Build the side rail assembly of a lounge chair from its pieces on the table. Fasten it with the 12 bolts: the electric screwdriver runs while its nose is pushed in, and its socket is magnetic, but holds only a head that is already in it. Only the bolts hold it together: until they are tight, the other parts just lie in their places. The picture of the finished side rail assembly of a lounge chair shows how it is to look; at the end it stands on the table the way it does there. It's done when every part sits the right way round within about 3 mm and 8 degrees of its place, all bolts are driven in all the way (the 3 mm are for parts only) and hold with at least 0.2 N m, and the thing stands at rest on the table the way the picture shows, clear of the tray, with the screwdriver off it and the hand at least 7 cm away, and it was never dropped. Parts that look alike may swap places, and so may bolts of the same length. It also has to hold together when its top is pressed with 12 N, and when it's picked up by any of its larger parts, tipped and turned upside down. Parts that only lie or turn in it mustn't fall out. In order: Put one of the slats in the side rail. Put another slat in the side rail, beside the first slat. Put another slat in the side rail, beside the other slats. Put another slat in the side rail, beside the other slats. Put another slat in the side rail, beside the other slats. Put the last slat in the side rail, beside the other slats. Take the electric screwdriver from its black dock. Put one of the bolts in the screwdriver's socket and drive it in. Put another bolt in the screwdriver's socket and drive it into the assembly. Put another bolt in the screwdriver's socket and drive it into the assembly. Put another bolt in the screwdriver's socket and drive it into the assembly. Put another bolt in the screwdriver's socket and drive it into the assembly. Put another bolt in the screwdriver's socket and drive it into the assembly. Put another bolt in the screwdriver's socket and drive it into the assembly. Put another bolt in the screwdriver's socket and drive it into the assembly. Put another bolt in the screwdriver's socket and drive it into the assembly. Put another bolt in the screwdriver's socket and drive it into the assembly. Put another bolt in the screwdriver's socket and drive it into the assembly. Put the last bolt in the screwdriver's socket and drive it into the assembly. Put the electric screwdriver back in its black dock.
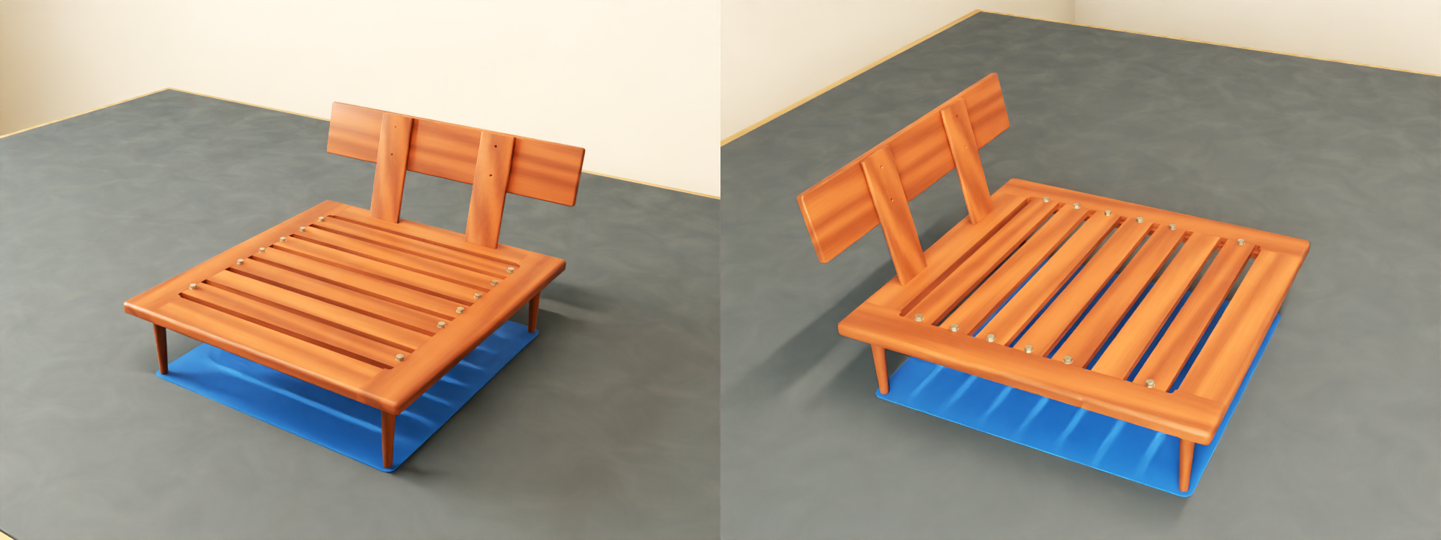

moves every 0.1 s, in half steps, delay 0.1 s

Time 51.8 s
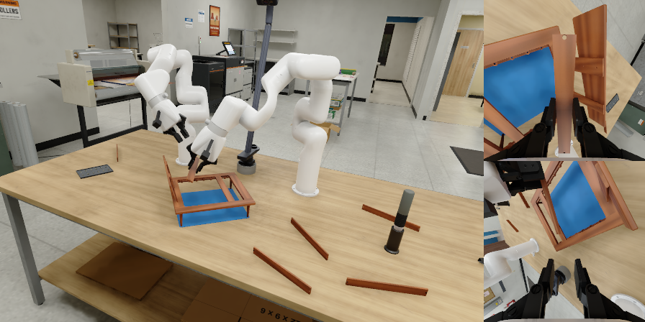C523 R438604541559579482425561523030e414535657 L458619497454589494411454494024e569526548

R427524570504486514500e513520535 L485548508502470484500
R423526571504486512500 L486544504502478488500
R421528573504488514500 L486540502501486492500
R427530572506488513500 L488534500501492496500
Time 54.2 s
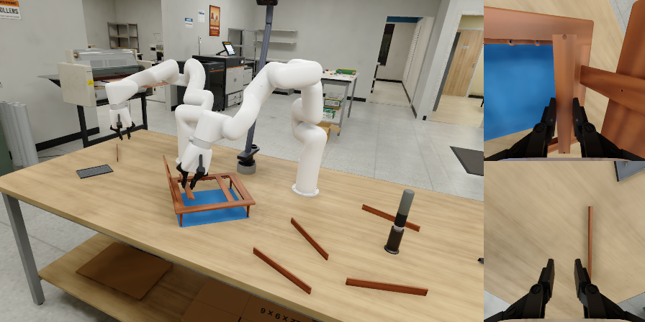C523 R341639634511599502404511473030e428551679 L452637499471595485410468470024e553530542

R435528557498490512500
R446530548499492510500e480526517
R456528536499492508500
R469528526499494506500
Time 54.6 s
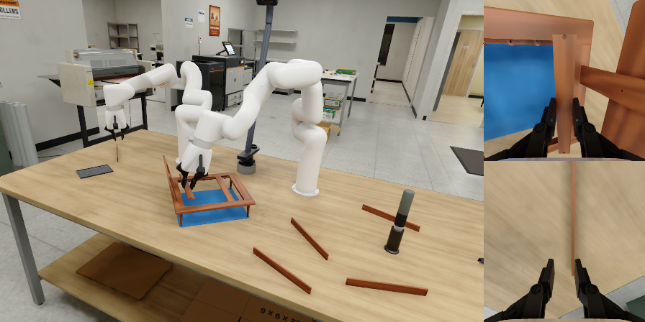C523 R328645647504600501406504466030e422556682 L452637499471595485410468470024e553530542

R480526515
R491524505
R496516501
R500510502500500502500
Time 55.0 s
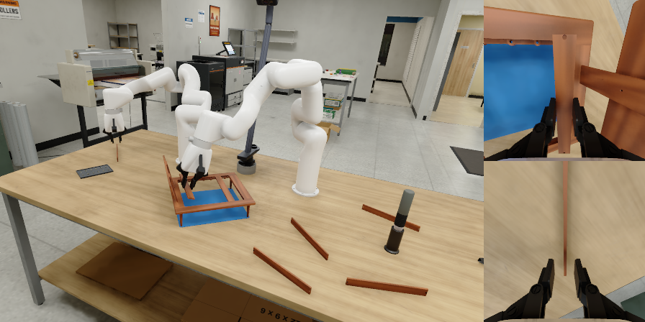C523 R323651650501600500407501463030e419559684 L452637499471595485410468470024e553530542

hold
R500502500
hold
hold
R500500500
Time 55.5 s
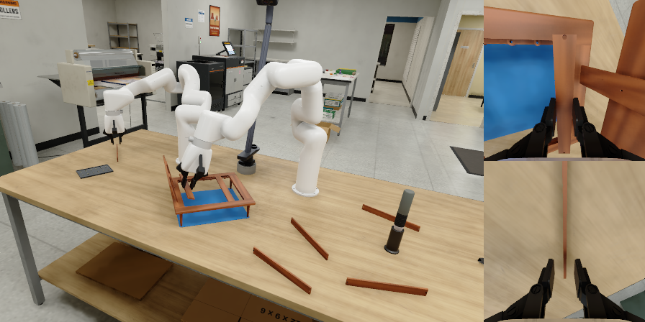C523 R323652650501600500407501463030e419560684 L452637499471595485410468470024e553530542

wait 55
R498504502 L498504500e493502507
R497510504 L498512498
R497518506 L498518500498500500500
R499526504 L500520498
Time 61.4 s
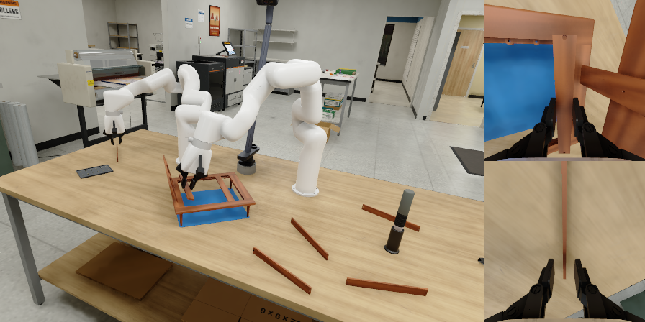C523 R323653651501600500407501463030e418560684 L452638499471595485410468470024e552531543

R501530504 L501520504
R500526500 L500514502
R500520500 L498508502
R500514500 L499506504
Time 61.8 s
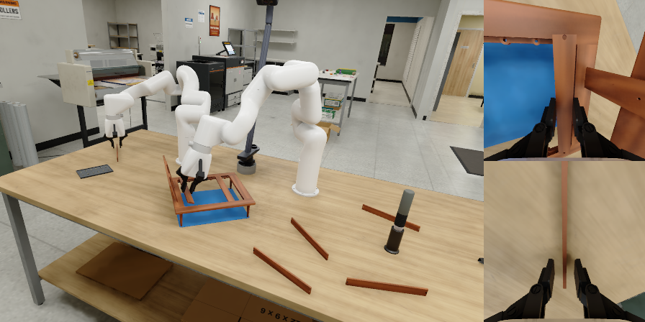C523 R322659652501600500407501463030e417562685 L452642499471594484410467470024e550532542

R500508502 L499502504
R498504500 L498502502
R500502500 L500504500502500502500
L500504500504502501500
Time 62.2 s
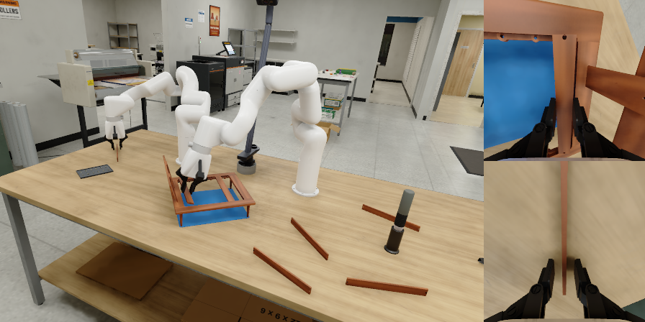C523 R322661652501600500407501463030e416563685 L451643499471594484410468470024e549532542

L498504500504502501500
R500500500 L498504498504502501500
L498504500
L498502500502500502500
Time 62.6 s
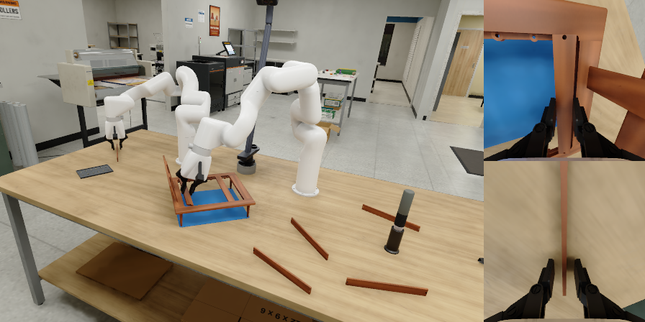C523 R322661652501600500407500463030e416563685 L451644499470595488410467470024e549532541

L500502500
L500502500
hold
hold
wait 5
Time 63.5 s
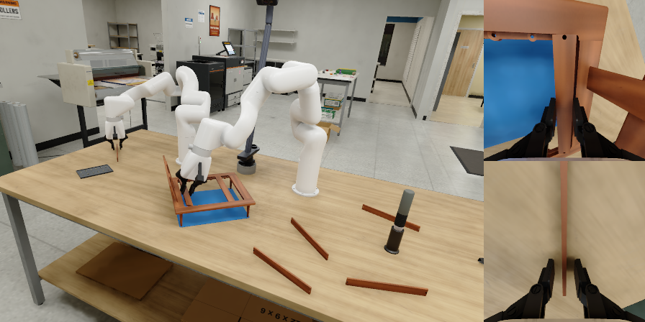C523 R322661652501600500407500463030e416563685 L451644499469594489410467470024e549533540

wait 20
L500502500502502498500
hold
hold
hold
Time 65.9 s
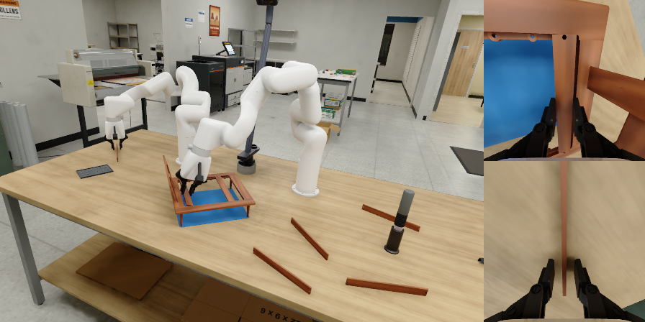C523 R322661652501600500407500463030e416563685 L451644499470595489410468470024e549533540

hold
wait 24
R500500500500500500470 L500502500500500500514
L500502500500500500512
hold
